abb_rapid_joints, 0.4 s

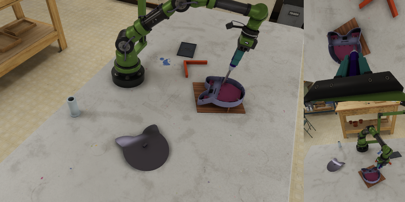R joints -21 44 -3 56 -41 111 -26, 483 140 178, -15 -18 -97, -16 97 -16, 28. Camera 542 -841 811, -31 64 -70, 90 44 1
MoveAbsJ [-20.7,44.2,-3.1,56.3,-41.0,110.9,-26.0], vmax, fine, tool0;
g_MoveTo 27.5;

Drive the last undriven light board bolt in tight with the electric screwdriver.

MoveAbsJ [-15.0,31.1,0.2,76.8,-27.8,88.1,-18.7], vmax, fine, tool0;
g_MoveTo 0.0;
